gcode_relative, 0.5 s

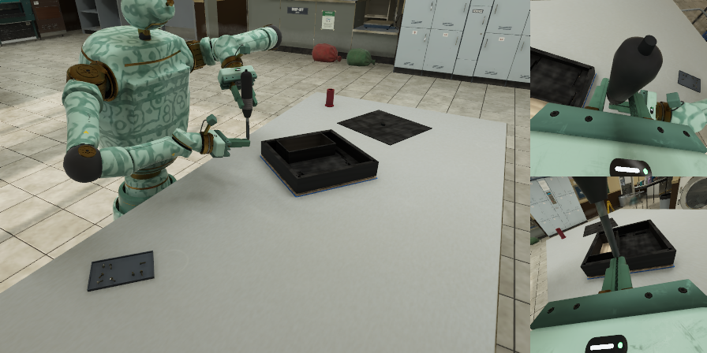R 494 6 906, 56 81 -19, 82 -57 -1, 2. L 502 11 1040, 65 -42 -63, -54 -84 1, 35. Base. Camera 1085 -910 1407, -43 75 -50, 87 49 0

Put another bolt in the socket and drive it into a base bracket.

T1 G91 G1 X0.0 Y0.0 Z0.0 A0.0 B0.0 C0.0 S0.0
T2 G91 G1 X0.8 Y1.4 Z0.3 A0.1 B0.1 C16.3 S0.0
